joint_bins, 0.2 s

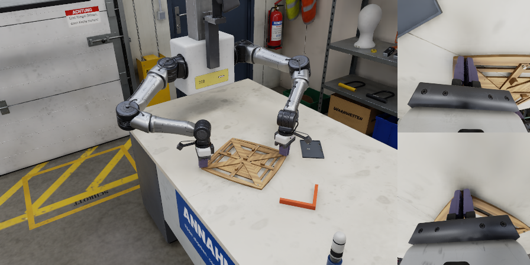R joints 71 57 -88 111 -106 83 -14, 462 -289 26, -2 -4 -100, -94 34 0, 5. L joints 90 16 -113 75 96 -67 76, 595 68 26, 0 0 -100, 31 -95 0, 5. Torso joints 237. Base. Camera 1524 -851 896, -77 40 -51, 49 87 -6

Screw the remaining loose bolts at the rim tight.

129 128 123 128 127 124 129 1 125 129 133 128 124 124 41 16 128 128 128 128
